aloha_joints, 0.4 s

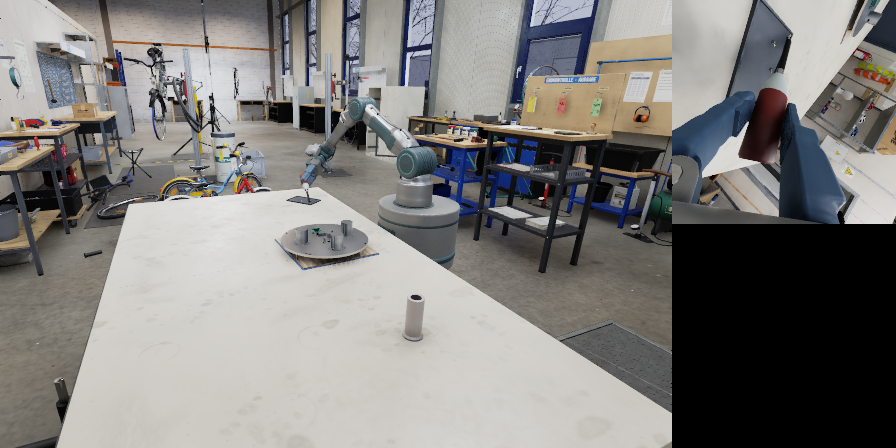R joints 77 55 78 53 85 -58, 348 -514 96, 69 52 -50, 29 44 85, 37. Torso joints 87. Base. Camera 941 1300 530, -37 -87 -33, -92 39 1
[1.347, 0.967, 1.358, 0.924, 1.488, -1.020, 0.41, 0.087, 0.000, 0.000, 0.000]

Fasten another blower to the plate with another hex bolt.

[1.345, 0.958, 1.393, 0.927, 1.472, -1.039, 0.31, 0.087, 0.000, 0.000, 0.000]
